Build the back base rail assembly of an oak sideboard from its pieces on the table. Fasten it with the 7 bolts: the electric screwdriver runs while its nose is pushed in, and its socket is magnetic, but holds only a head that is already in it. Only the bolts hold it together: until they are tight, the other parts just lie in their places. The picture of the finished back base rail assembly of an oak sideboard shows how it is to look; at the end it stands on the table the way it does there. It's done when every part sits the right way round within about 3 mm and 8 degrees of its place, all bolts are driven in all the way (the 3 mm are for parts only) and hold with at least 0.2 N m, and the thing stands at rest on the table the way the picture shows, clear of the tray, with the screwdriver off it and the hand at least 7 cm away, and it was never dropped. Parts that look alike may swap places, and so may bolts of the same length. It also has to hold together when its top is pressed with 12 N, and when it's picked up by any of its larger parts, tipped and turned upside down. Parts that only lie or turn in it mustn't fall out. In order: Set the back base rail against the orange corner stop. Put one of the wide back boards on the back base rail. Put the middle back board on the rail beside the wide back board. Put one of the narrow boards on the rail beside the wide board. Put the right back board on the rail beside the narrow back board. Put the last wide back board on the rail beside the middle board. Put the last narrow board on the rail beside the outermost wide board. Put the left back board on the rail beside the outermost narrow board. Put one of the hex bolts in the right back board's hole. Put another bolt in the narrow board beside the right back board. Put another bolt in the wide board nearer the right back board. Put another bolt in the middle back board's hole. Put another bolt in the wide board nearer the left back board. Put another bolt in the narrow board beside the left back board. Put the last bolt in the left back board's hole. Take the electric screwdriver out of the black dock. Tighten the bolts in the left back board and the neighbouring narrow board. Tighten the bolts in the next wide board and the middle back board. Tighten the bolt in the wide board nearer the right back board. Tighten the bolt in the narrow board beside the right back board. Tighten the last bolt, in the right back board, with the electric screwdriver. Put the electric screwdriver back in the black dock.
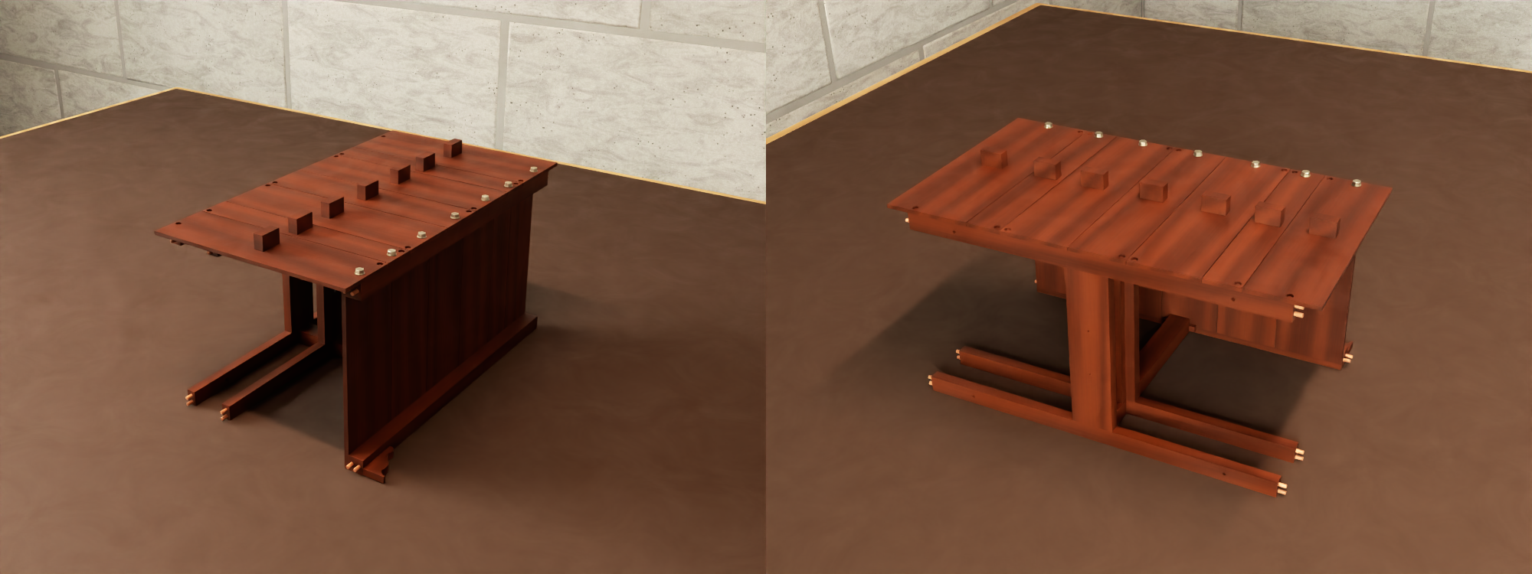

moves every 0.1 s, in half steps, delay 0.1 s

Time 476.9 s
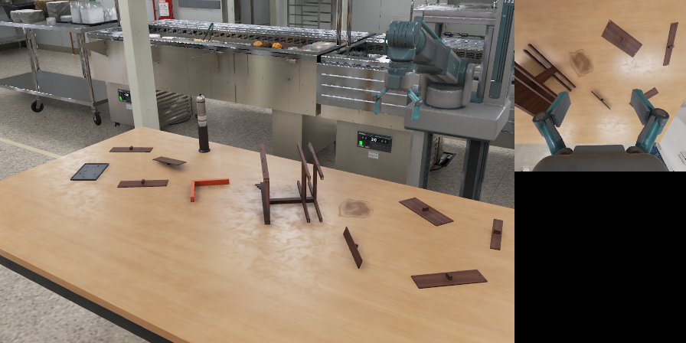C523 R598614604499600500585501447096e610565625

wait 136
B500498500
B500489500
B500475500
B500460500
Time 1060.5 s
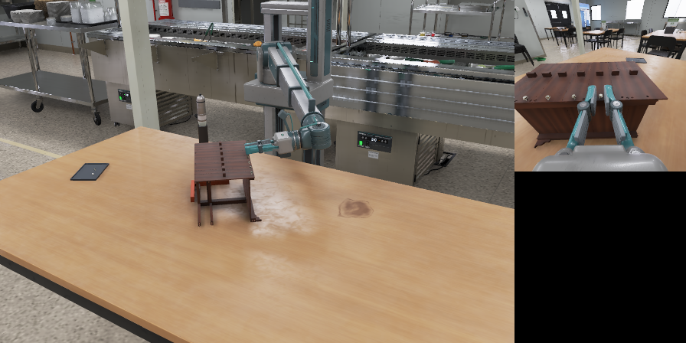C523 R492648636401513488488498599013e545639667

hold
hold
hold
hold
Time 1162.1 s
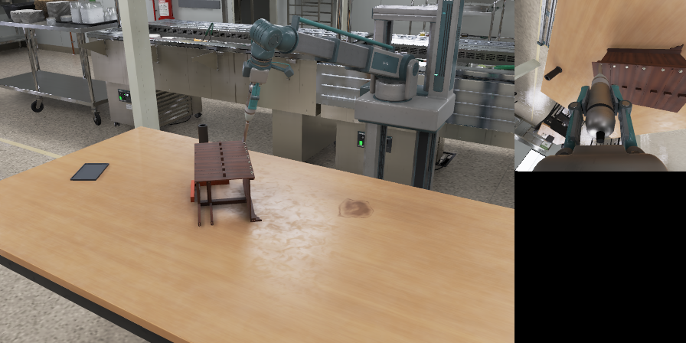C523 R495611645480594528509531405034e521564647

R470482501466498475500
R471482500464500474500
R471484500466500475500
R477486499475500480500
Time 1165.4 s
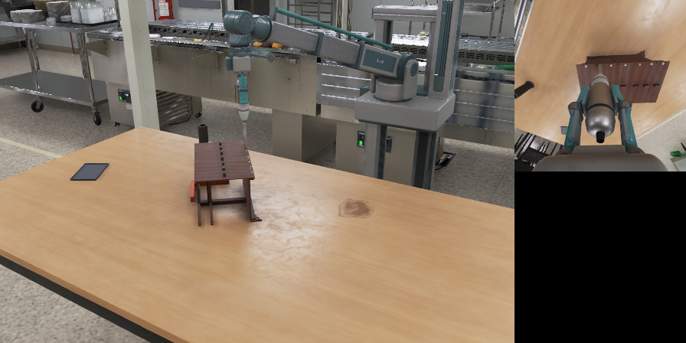C523 R488608645502600500514499401034e504559662

R500510500
hold
R500510500
hold
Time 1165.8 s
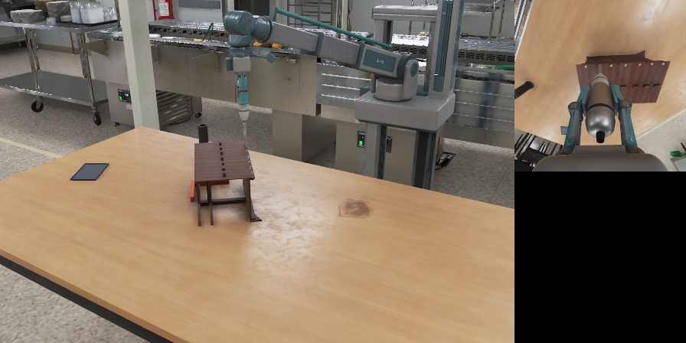C523 R488609645502600500514499401034e504560662

R500510500
hold
R502510501
R501512498
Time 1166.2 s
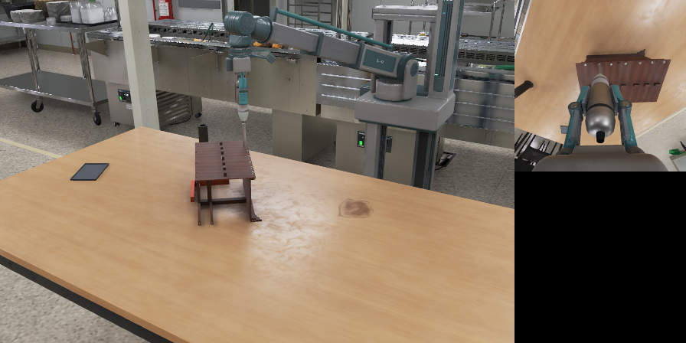C523 R488609645501600500514499401034e504560662

hold
hold
hold
R500508500
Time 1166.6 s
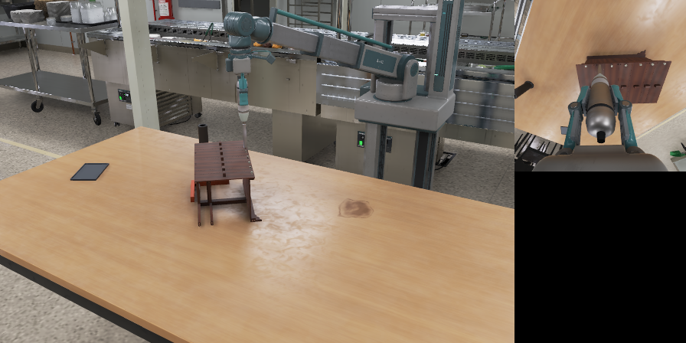C523 R488610645502600500514500401034e504560662

hold
hold
hold
hold
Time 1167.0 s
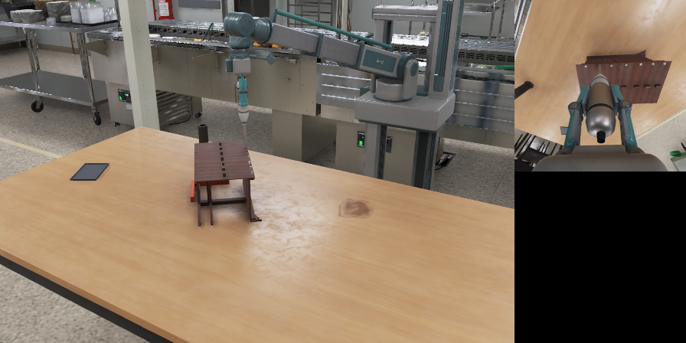C523 R488610645502600500514500401034e504561662

hold
hold
hold
R501508498
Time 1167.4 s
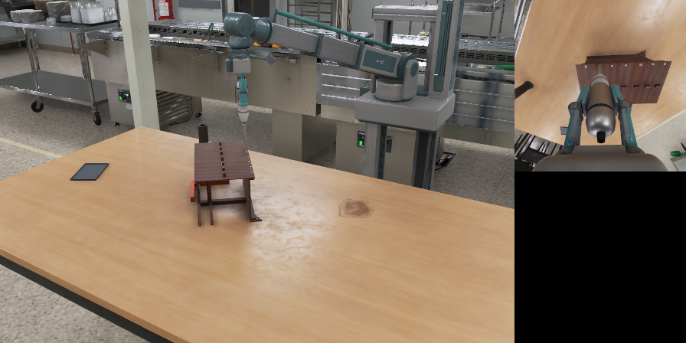C523 R488610645502600500514499401034e504561662

R501510498
hold
R500510500
R500510500
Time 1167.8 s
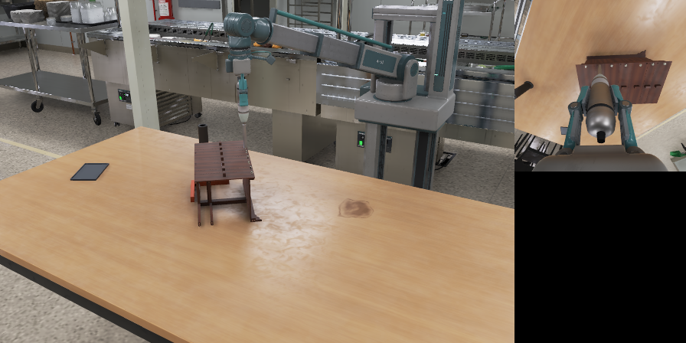C523 R488610645502600500514500401034e504561662

R500512500
hold
hold
hold
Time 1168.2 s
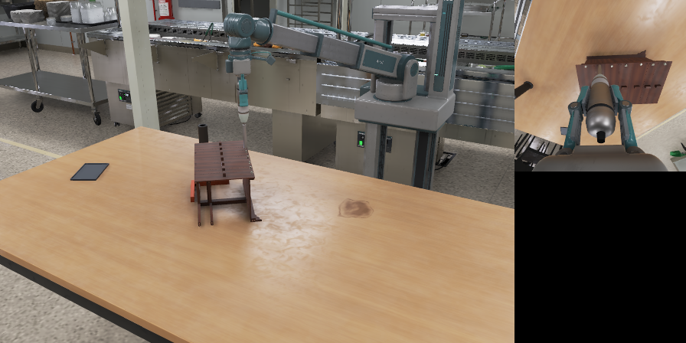C523 R488611645502600500514499401034e504561662

hold
R501512498
hold
hold
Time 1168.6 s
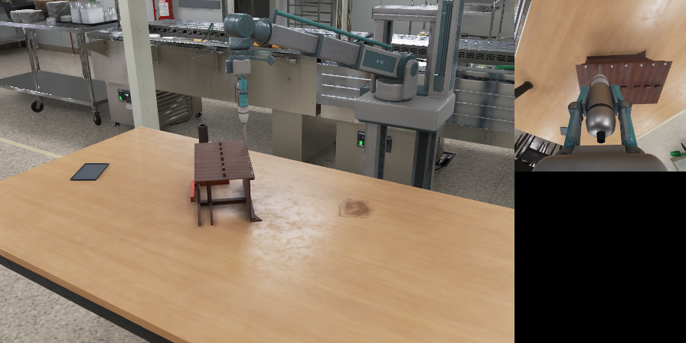C523 R488611645502600500514499401034e504561662

hold
hold
R500512500
hold
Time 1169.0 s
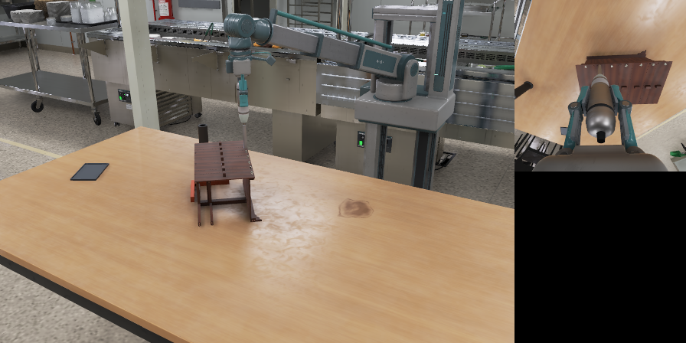C523 R488611645502600500514500401034e504561662

hold
hold
hold
R501512498
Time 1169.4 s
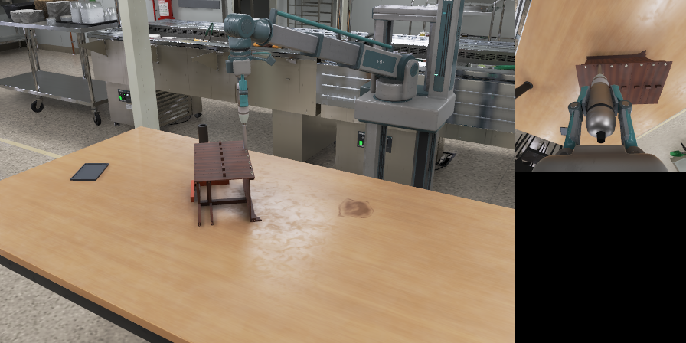C523 R488611645502600500514499401034e504562662

hold
hold
hold
R500512500
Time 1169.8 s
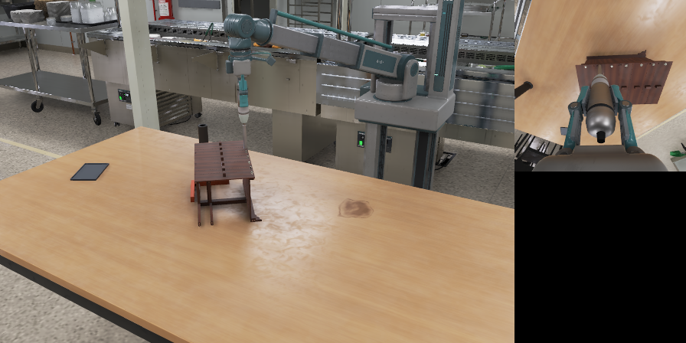C523 R488611645502600500514500401034e504562662

hold
hold
hold
hold
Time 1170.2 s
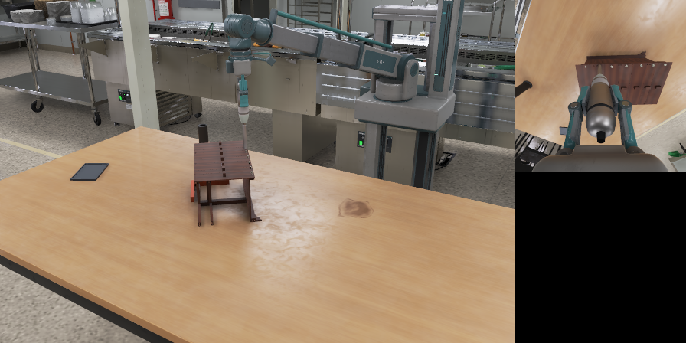C523 R488611645502600500515499401034e504562662

hold
hold
hold
hold
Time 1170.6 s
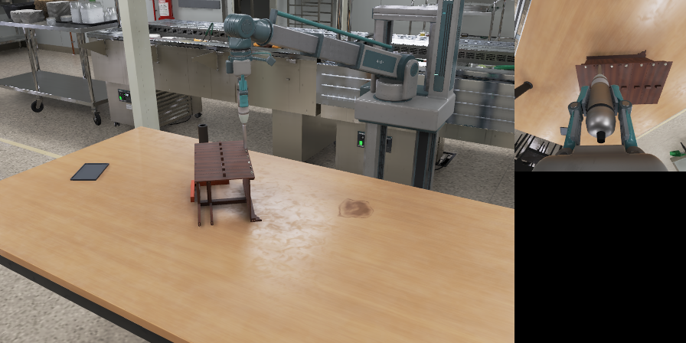C523 R488611645502600500514499401034e504562662

hold
hold
hold
hold
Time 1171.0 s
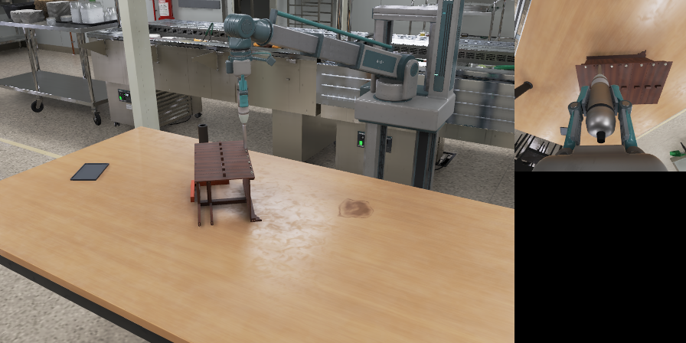C523 R488611645502600500514499401034e504562662

hold
hold
hold
hold
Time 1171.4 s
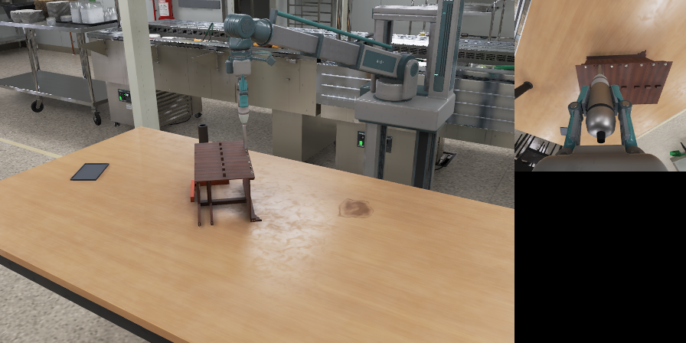C523 R488611645502600500514499401034e504562662

hold
hold
hold
hold
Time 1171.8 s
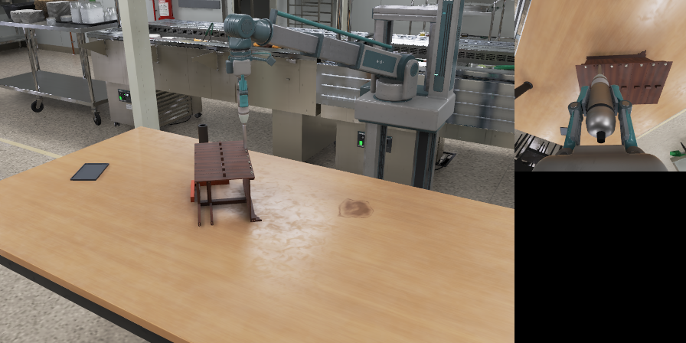C523 R488611645502600500514499401034e504562662

R501514498
hold
hold
hold
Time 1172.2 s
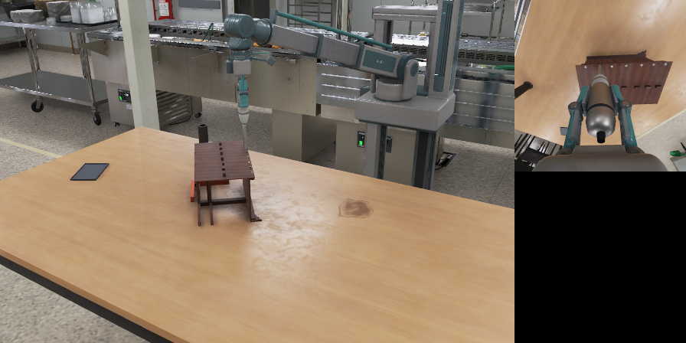C523 R488611645502600500514499401034e504562662

hold
hold
hold
hold
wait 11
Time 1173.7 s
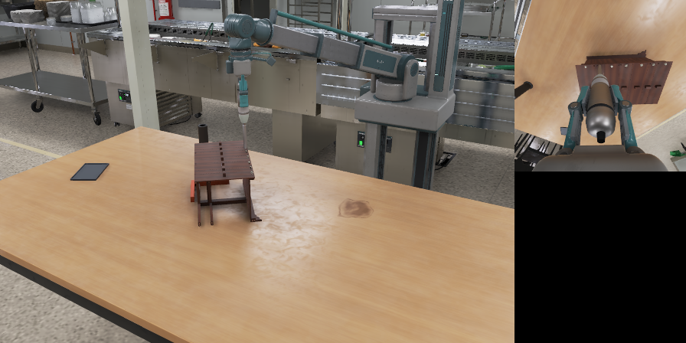C523 R488611645501600500514499401034e504562662

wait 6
R504508495504500501500
R508502488507500504500
R518500476517500512500
R528502463526500518500
R535508452532500524500
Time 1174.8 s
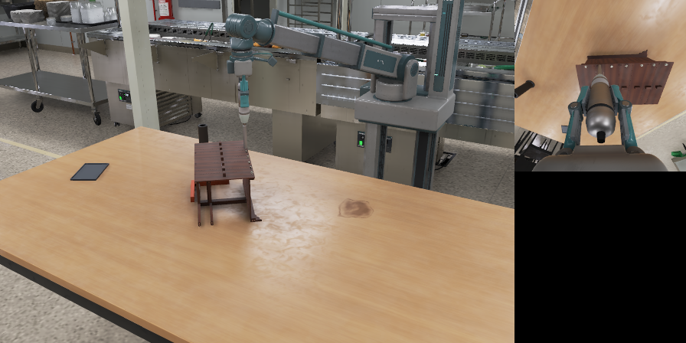C523 R489611644499600503514503401034e506561659

R540516450536500528500
R538518449536500528500
R537522453534500527500
R528516463527500521500
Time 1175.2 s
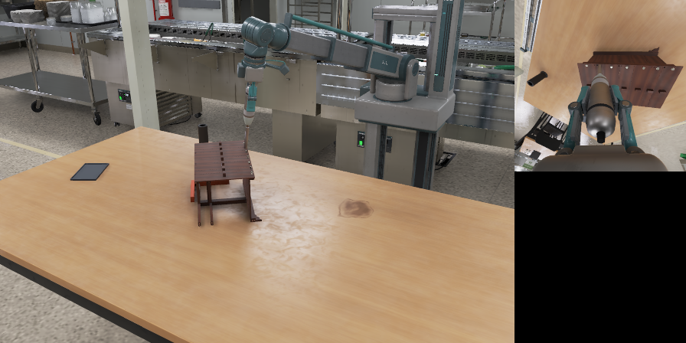C523 R494612637485597521512523403034e518564643

R518508476517500513500
R504492493503500503500
R491480510492500493500
R482472518481500486500
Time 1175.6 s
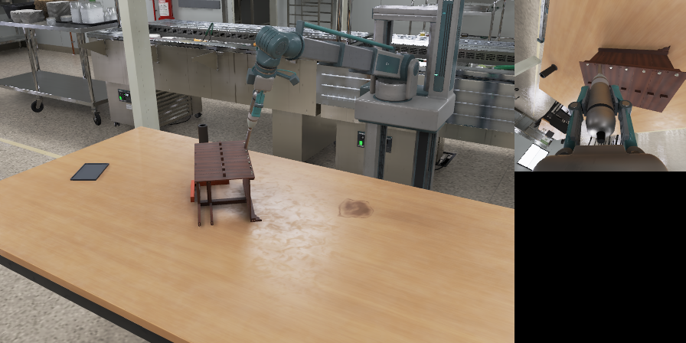C523 R498613632477592532509535407034e525567633

R476472516474498482500
R473478513469498478500
R470482508468498476500
R469482507466500473500
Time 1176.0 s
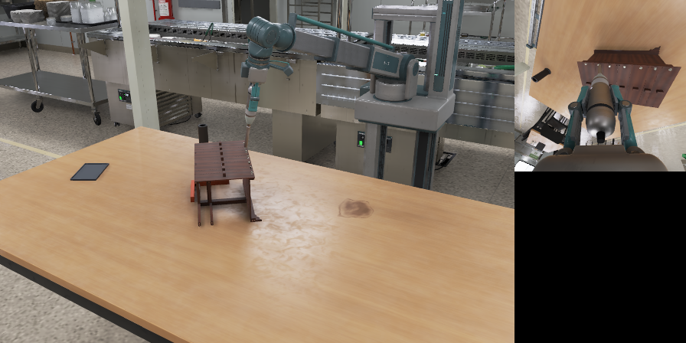C523 R495610634485597521512523403034e518562641

R469482507466502473500
R475484507472502477500
R484490505481502486500
R493494502
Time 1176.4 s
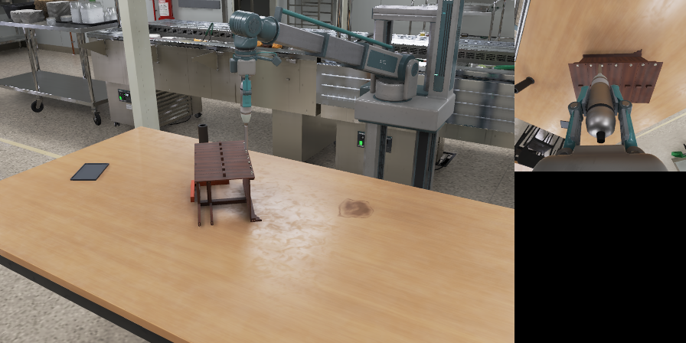C523 R490608635499600504514504401034e507558650

hold
hold
hold
hold
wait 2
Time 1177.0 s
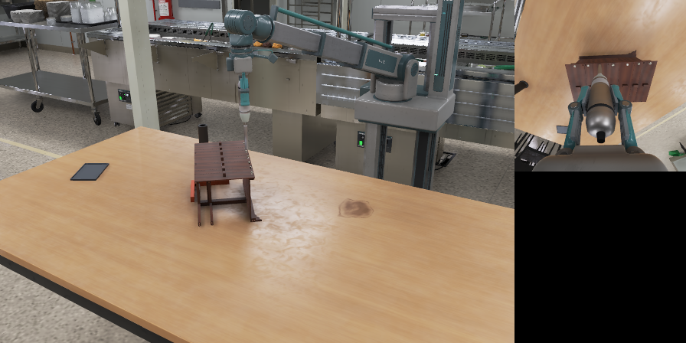C523 R489607635502600500513500401034e505558653

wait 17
R500502500
R501506502
R501508502
R501508502
R500506500
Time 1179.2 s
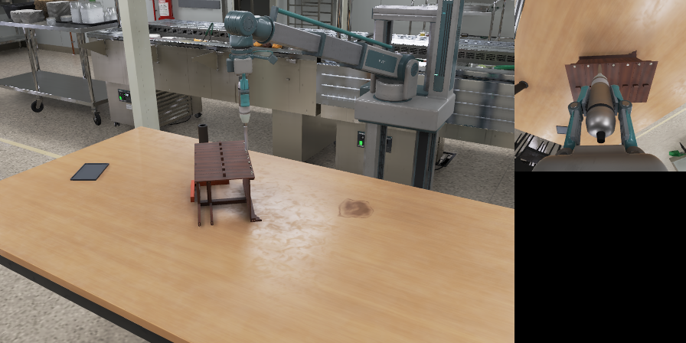C523 R489608635502600500513500401034e505559653

R500506500
R500508500
hold
R500510500
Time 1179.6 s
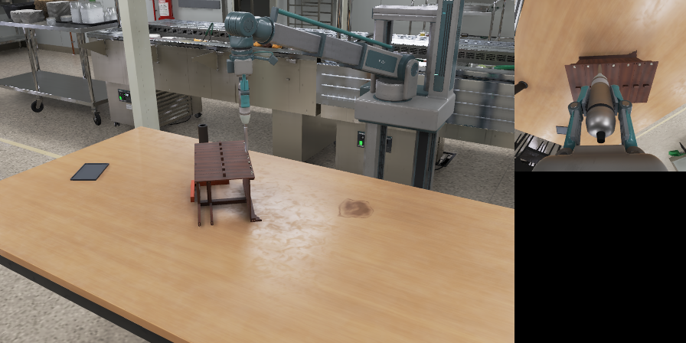C523 R489609636502600500513500401034e505559653

hold
R500510500
hold
R500510500
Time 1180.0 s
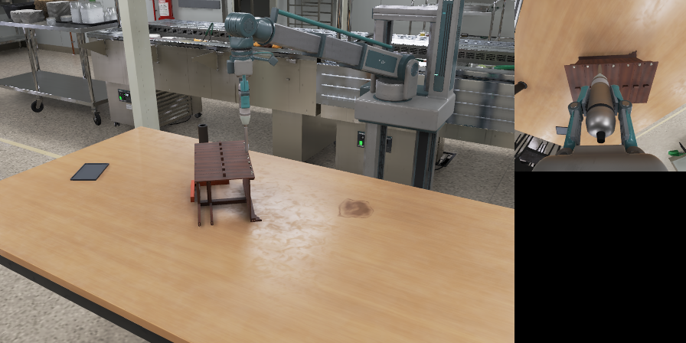C523 R489609636501600499514499401034e505560653

R500510500
R501510498
R500508500
R500510500
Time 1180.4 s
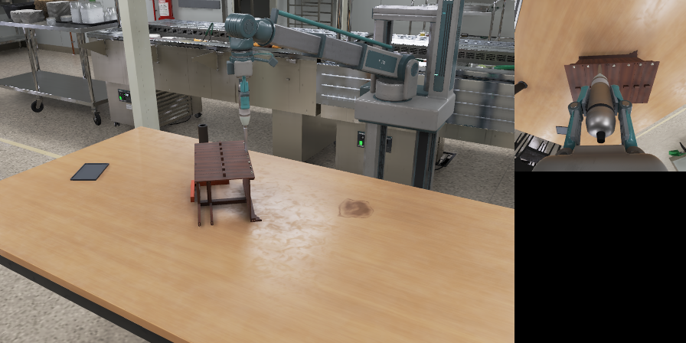C523 R489610636501600500513500401034e505560653

hold
R500510500
hold
R500510500
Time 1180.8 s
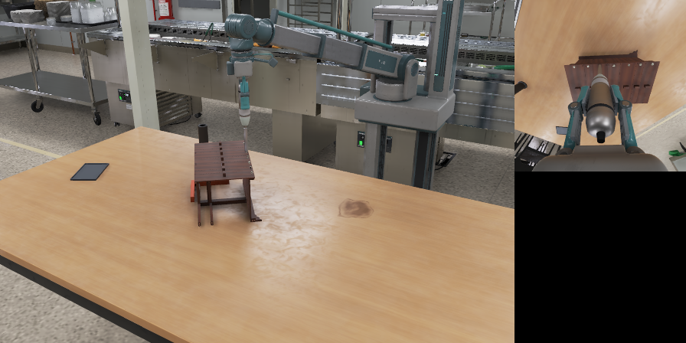C523 R489610636501600500513500401034e505560653

hold
hold
hold
hold
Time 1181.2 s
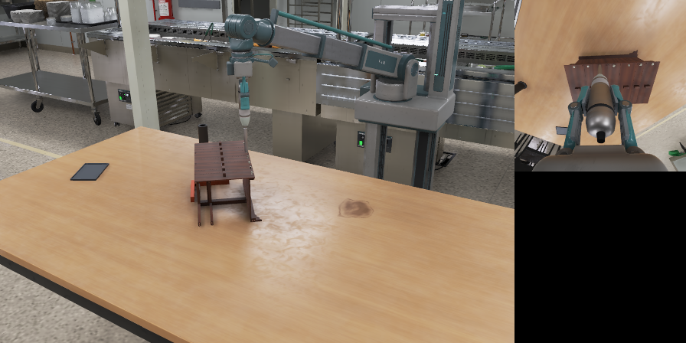C523 R489610636501600500514500401034e505561653

hold
hold
hold
R502510501
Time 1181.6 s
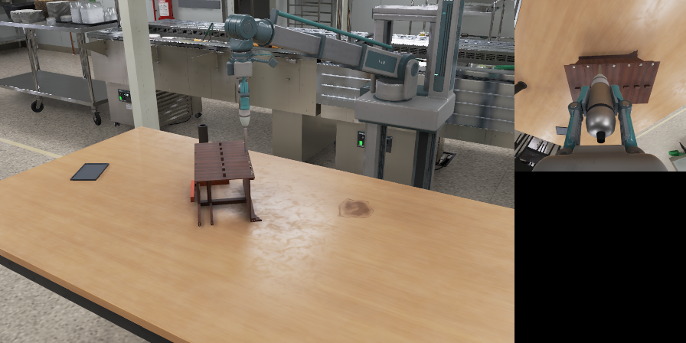C523 R489610636501600500514500401034e505561653

hold
hold
R501512498
hold
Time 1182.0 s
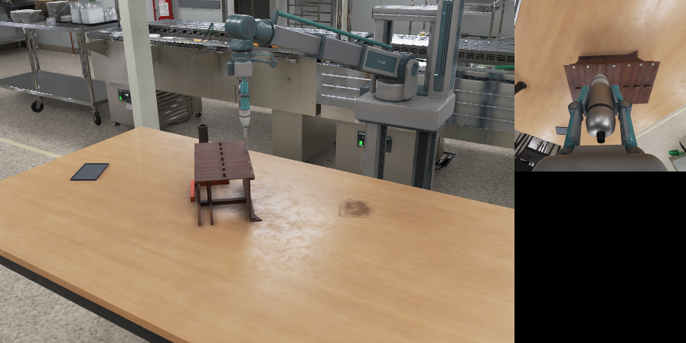C523 R489610636501600500514499401034e505561653

hold
hold
hold
R500512500
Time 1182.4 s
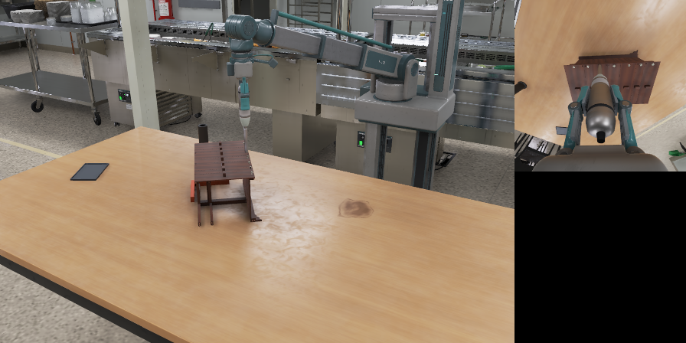C523 R489611636501600500514500401034e505561653

hold
hold
hold
hold
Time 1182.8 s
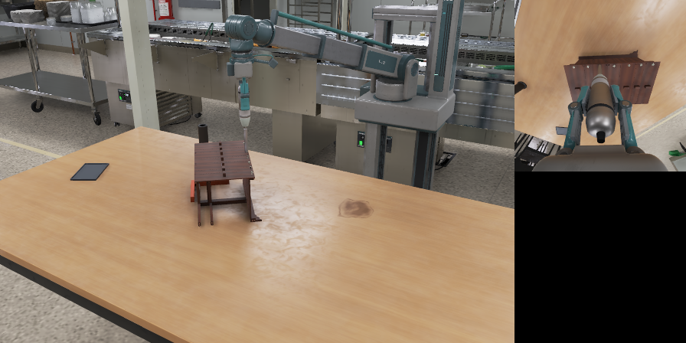C523 R489611636501600500514500401034e505561653

R500512500
hold
hold
hold
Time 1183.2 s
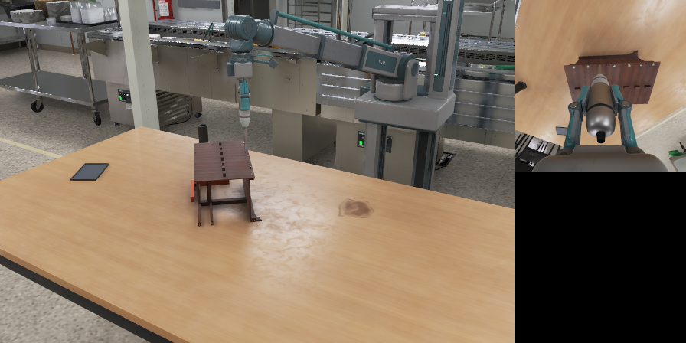C523 R489611636501600500514500401034e505561653

R500512500
hold
hold
R501512498
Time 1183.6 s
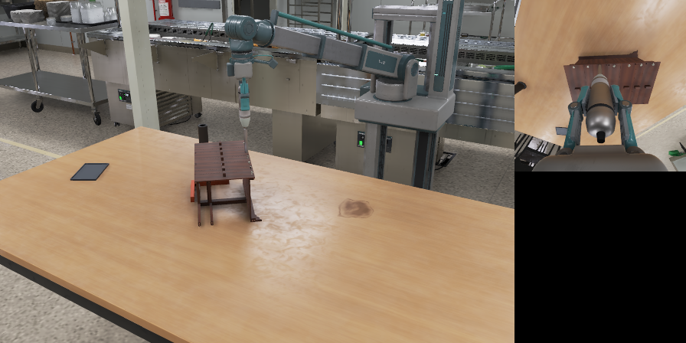C523 R489611636501600500514500401034e505561653

hold
hold
R500514500
hold
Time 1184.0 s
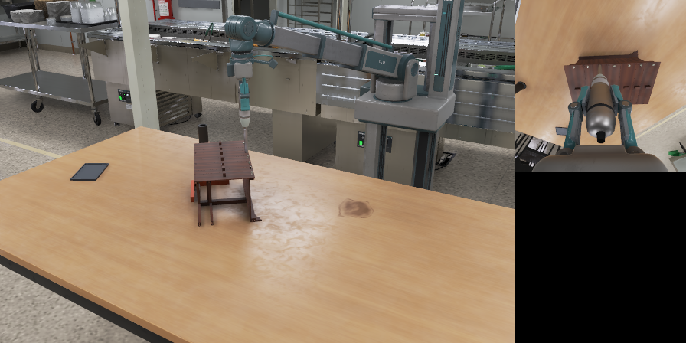C523 R489611636501600500514500401034e505562653

R500512500
hold
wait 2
R500514500
hold
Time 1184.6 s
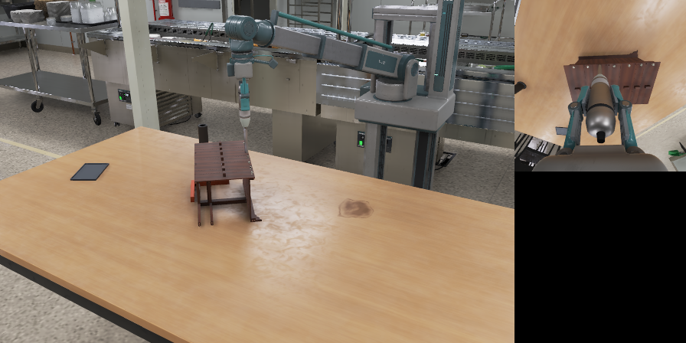C523 R489611636501600500514500401034e505562653

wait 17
R502512499502500501500
R507506496503500505500
R519500491507500511500
R534500485512500522500
R548504479515500532500
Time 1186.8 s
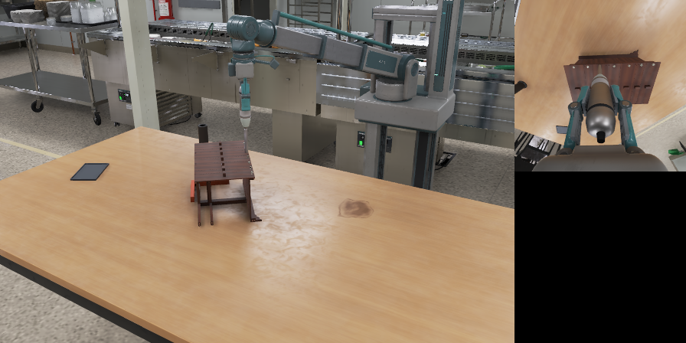C523 R490611635499600501514501401034e507561652

R557512478517500541500
R559516478518500543500
R556518480517500541500
R549516482514500536500
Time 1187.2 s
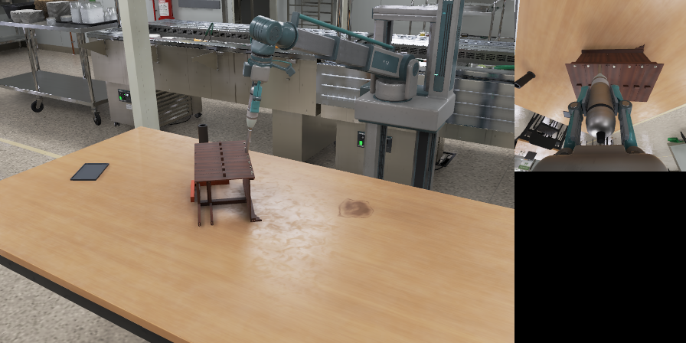C523 R497611632483598508513510401034e524563646

R535510488511500526500
R518500495507500512500
R497486503501502498500
R481476507495502484500
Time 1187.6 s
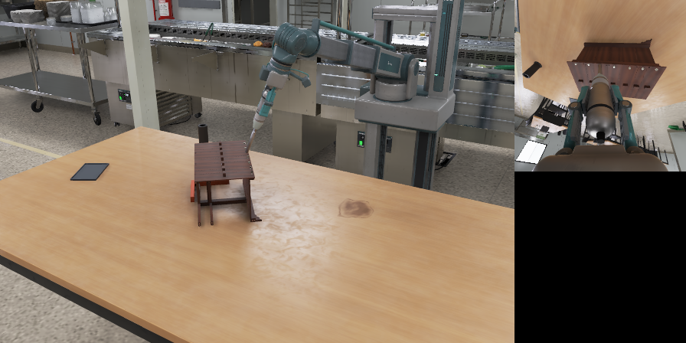C523 R504613630464592515511520403034e538567641

R466472500491500474500
R458472487487498469500
R453480475486498464500
R452482471483500461500
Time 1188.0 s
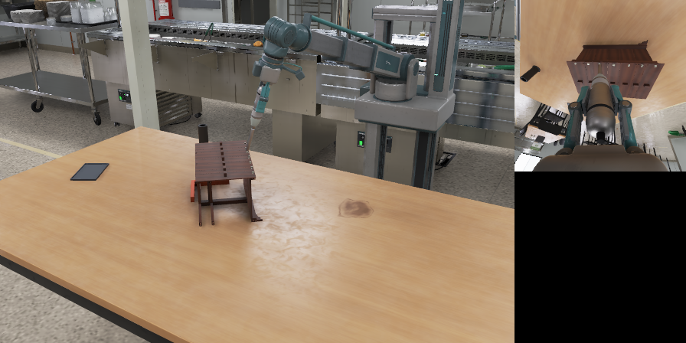C523 R500610630475596511512515402034e529563642

R452482473483500459500
R456484474484500464500
R466488481489500474500
hold
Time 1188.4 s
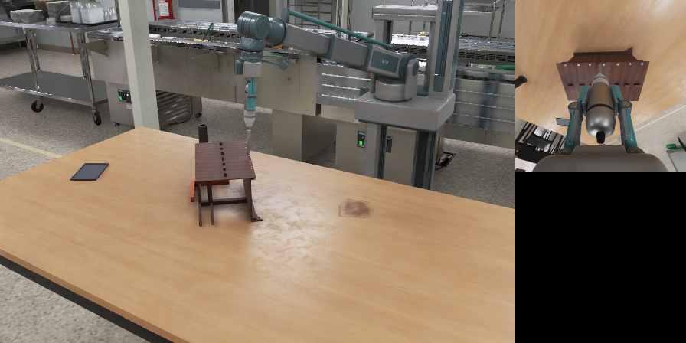C523 R494608626493600504514505401034e512558642

hold
hold
hold
hold
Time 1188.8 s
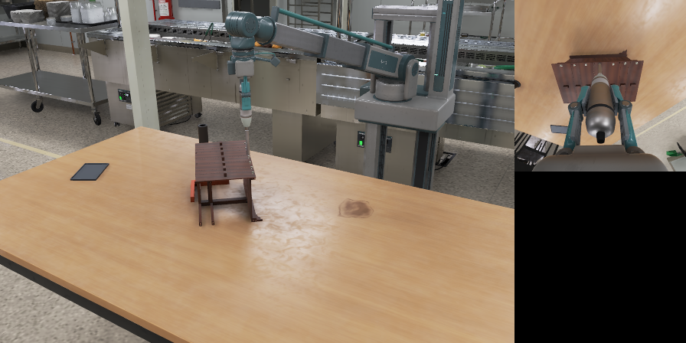C523 R491607624501600500514500401034e506557642

hold
hold
hold
hold
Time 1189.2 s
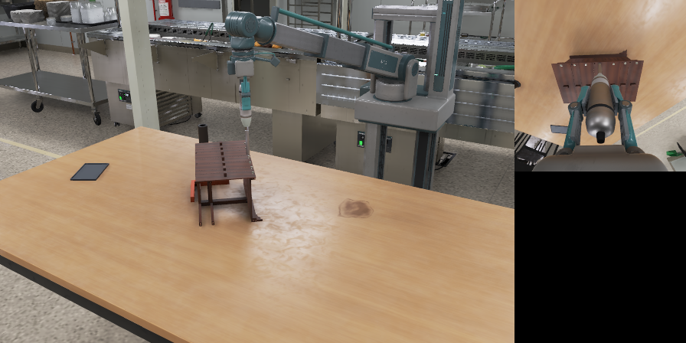C523 R491607624501600500514500401034e506557642

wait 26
R502500501
R504504501499500498500
R506508502
R504508501
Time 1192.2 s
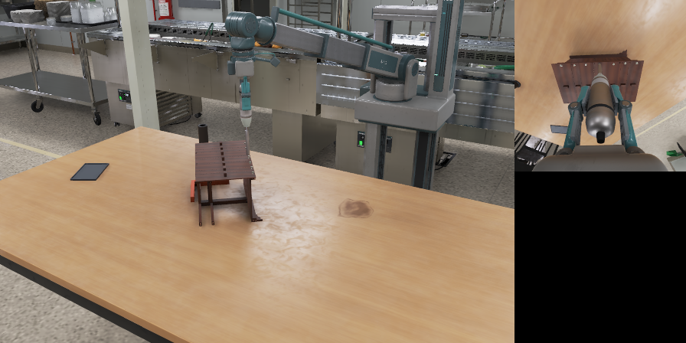C523 R491607624501600500514500401034e506558642

R503506503
R502506501
R502506501
R500508500
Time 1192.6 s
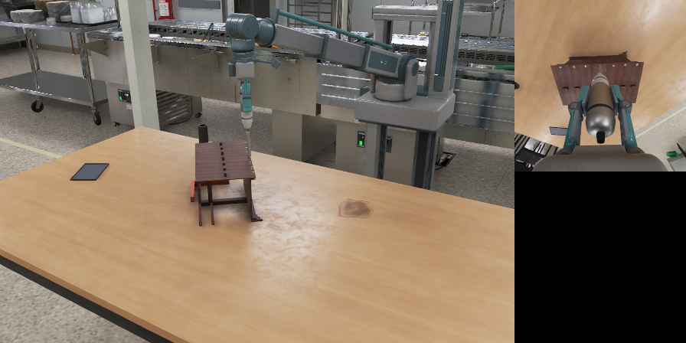C523 R491608624502600500514499401034e506559642

R500510500
R500510500
R500510500
R500510500
